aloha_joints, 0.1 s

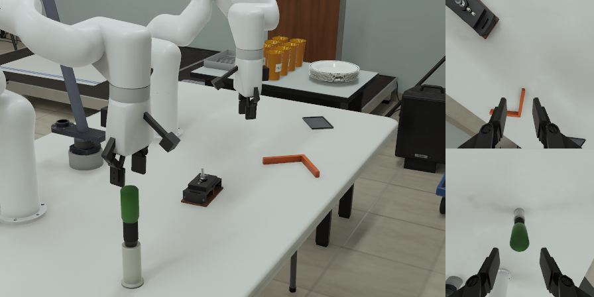R joints 75 -30 -75 114 -30 80 9, 484 -446 260, -6 -1 -100, 0 -100 1, 62. L joints 103 -56 -69 134 -52 79 -71, 423 210 187, 0 0 -100, -76 65 0, 40. Camera 1199 -1410 786, -43 82 -37, 88 47 2
[1.794, -0.972, -1.205, 2.342, -0.901, 1.387, -1.239, 0.45, 1.302, -0.527, -1.314, 1.994, -0.524, 1.390, 0.163, 0.70]

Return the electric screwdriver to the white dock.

done
